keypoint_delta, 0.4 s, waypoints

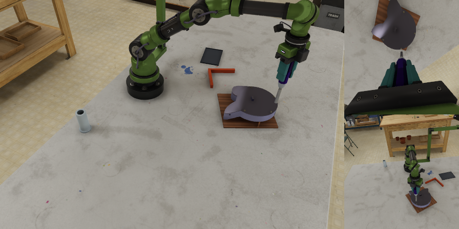R 391 559 763, 3 100 0, 85 -3 53, 28. Camera 811, 1 70 71, 100 -1 0

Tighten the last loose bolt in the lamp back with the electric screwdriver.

R508532497516499514470502485
